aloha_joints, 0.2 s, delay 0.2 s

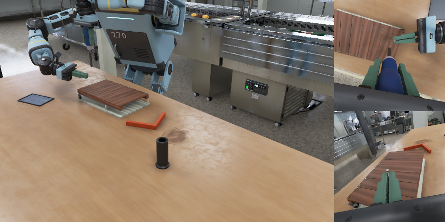R joints 106 36 -106 88 0 46 -112, 491 -11 123, -19 97 -16, 98 18 -3, 2. L joints 137 15 -89 93 -72 95 66, 469 18 288, 0 0 -100, -22 -98 0, 34. Torso joints 383. Base. Camera 1590 935 619, -81 -38 -44, -42 91 0
[2.398, 0.268, -1.553, 1.617, -1.248, 1.650, 1.145, 0.31, 1.854, 0.630, -1.849, 1.530, -0.002, 0.804, -1.956, 0.02, 0.383, 0.000, 0.000, 0.000]

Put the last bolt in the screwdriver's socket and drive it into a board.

[2.379, 0.267, -1.565, 1.630, -1.262, 1.632, 1.154, 0.18, 1.830, 0.586, -1.852, 1.517, -0.007, 0.825, -2.002, 0.03, 0.386, 0.000, 0.000, 0.000]
